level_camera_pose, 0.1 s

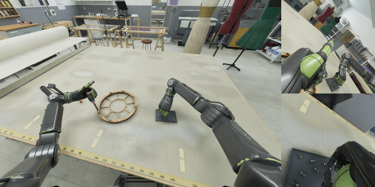R 175 579 369, -4 100 -7, -47 -8 -88, 2, tips 17 35 106, 18 59 108, 7 44 74, -10 40 66, -21 39 60. L -261 395 380, 93 3 -38, -38 4 -92, 0, tips 65 -95 79, 22 -35 69, 5 -34 69, -11 -33 70, -29 -46 76. Base. Head 0 45. Camera 1364, 0 71 71, 100 0 0
R544645342496600493453492412002t500500500i500500500m500500500r500500500l500500500 L435599345593503462462504408000t500500500i500500500m500500500r500500500l500500500 B500500500 E500500

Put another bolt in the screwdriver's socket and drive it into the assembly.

R544645342497600493453492412002 L435600345592502462462504408000t499499500i500498495m500496494r500498494l500500498
